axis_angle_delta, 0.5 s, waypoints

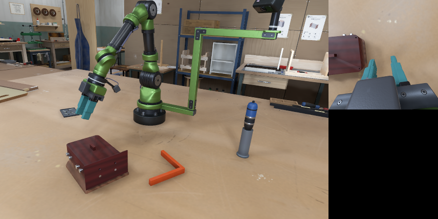R 377 -74 140, 37 -22 -90, -31 -94 11, 36. Camera 928 512 450, -85 -39 -35, -44 90 5

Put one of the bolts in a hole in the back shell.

position: -8.0 -12.2 0.1; rotation: 0.13 0.98 0.18 23.2; gripper: 3.3
